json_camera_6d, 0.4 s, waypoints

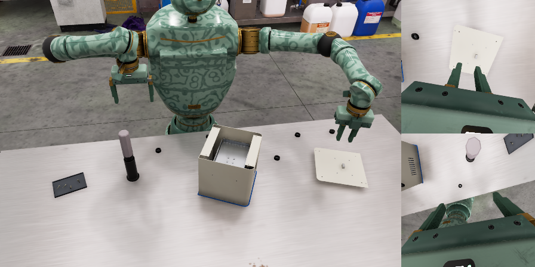R -230 -121 1074, 0 75 66, -100 5 -6, 110. L 516 15 1110, -1 74 67, 98 14 -15, 30. Base. Camera 1667, 0 -75 -66
{"right": {"position": [-0.230, -0.121, 1.074], "rotation": [0.080, 0.661, -0.746, -0.997, 0.053, -0.060], "gripper": 0.110}, "left": {"position": [0.516, 0.015, 1.110], "rotation": [0.203, -0.655, 0.728, 0.979, 0.140, -0.147], "gripper": 0.030}, "base": [0.000, 0.000, 0.000]}

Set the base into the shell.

{"right": {"position": [-0.230, -0.121, 1.074], "rotation": [0.080, 0.662, -0.746, -0.997, 0.053, -0.060], "gripper": 0.110}, "left": {"position": [0.548, 0.097, 1.165], "rotation": [0.203, -0.649, 0.733, 0.979, 0.137, -0.149], "gripper": 0.030}, "base": [0.000, 0.000, 0.000]}
